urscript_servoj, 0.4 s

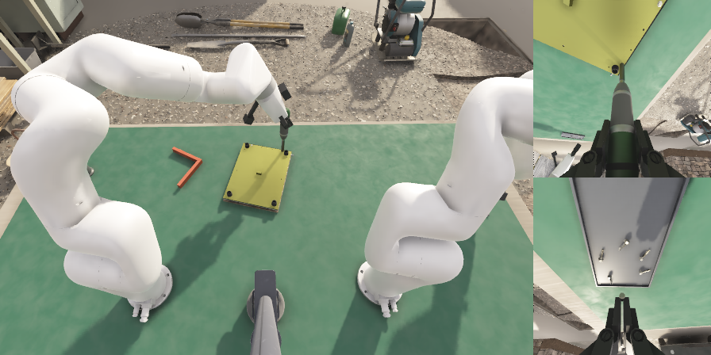R joints -10 23 -44 126 62 33 91, 392 -734 71, 36 -8 -93, 22 98 0, 3. L joints 10 20 29 109 14 33 130, 533 -71 190, 12 -44 -89, 97 26 0, 29. Camera -90 -1 795, 55 -1 -84, -2 -100 0
servoj([-0.1792, 0.4081, -0.7595, 2.2073, 1.0798, 0.5697, 1.5925]) # right
rq_move(248) # right
servoj([0.1778, 0.3477, 0.5030, 1.9041, 0.2451, 0.5696, 2.2693]) # left
rq_move(171) # left

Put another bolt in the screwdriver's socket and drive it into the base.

rq_move(247) # right
servoj([0.1954, 0.3364, 0.4892, 1.9127, 0.2372, 0.5560, 2.3145]) # left
rq_move(254) # left
